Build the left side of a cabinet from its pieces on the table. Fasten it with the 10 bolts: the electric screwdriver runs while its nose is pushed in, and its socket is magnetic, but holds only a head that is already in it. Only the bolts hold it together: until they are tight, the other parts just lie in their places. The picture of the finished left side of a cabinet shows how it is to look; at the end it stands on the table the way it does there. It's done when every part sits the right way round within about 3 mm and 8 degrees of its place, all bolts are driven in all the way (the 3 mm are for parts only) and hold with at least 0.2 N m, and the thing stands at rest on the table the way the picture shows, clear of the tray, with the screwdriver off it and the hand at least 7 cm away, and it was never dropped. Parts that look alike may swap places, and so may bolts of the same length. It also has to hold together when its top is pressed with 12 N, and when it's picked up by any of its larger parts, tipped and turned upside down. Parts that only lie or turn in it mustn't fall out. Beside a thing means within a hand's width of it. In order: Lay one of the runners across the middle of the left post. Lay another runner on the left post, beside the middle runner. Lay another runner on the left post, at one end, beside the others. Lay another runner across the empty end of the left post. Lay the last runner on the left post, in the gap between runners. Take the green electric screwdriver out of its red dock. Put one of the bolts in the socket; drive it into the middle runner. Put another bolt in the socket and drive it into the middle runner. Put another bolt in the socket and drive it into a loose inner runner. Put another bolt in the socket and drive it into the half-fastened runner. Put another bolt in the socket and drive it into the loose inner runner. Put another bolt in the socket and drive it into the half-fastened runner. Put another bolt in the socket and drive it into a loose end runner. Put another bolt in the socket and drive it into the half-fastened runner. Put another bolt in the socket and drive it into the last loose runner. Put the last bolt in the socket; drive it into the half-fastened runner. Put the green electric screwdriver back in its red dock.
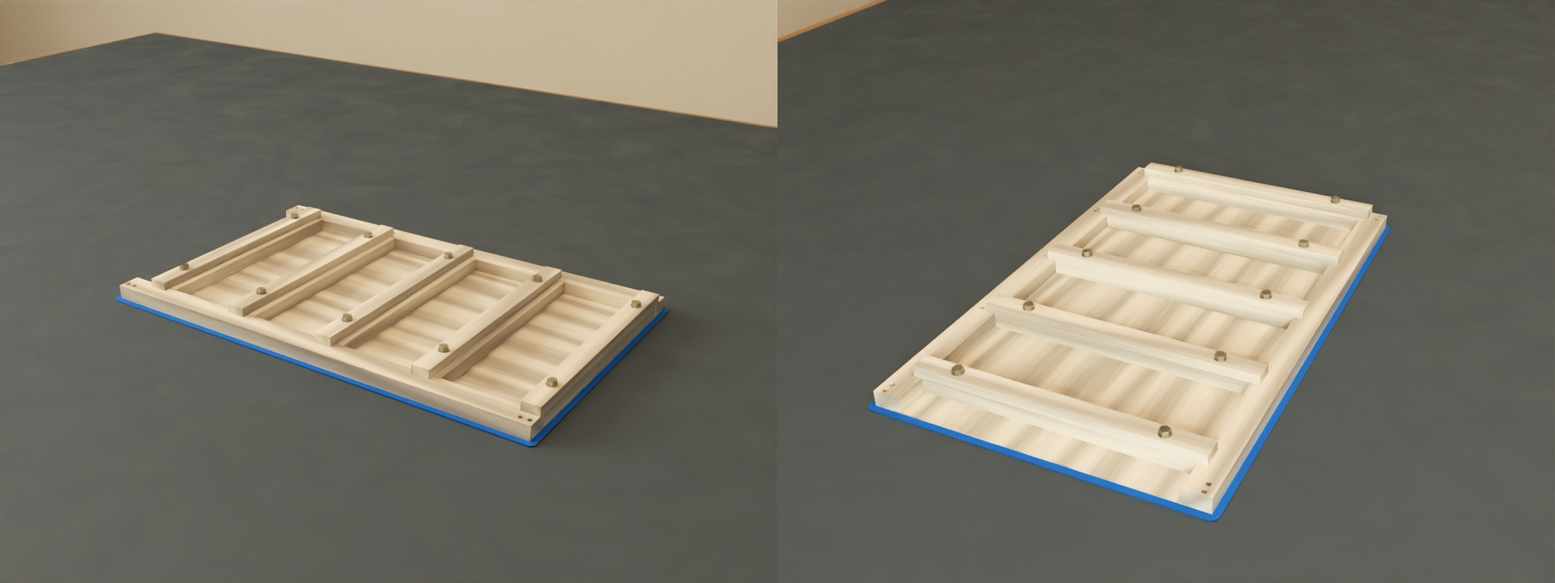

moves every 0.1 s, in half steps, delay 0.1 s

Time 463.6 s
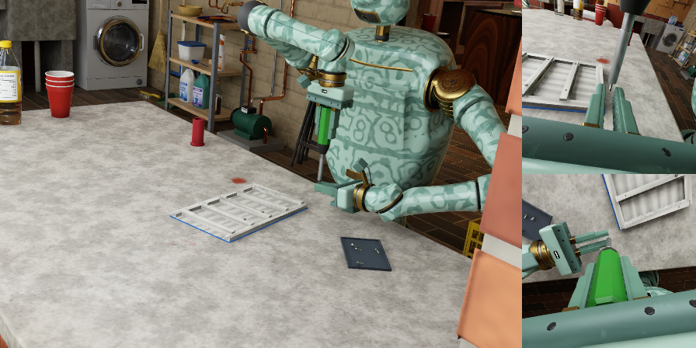C520 R552610640500600502431499573031e502548692 L551644640432515571572500569012e657613590

R502480500
R502482500
hold
hold
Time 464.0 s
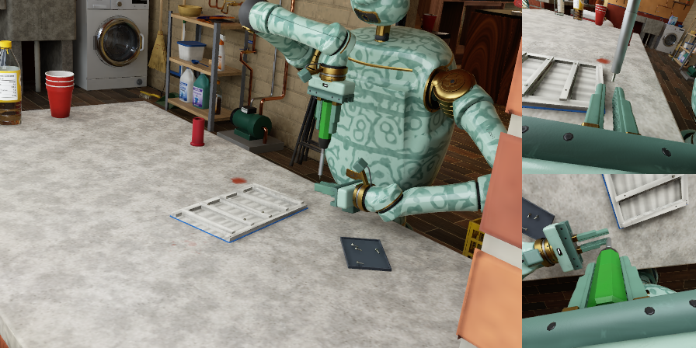C520 R553607640500600502431499573031e503546693 L551644640432515571572500569012e657613590

hold
hold
hold
hold
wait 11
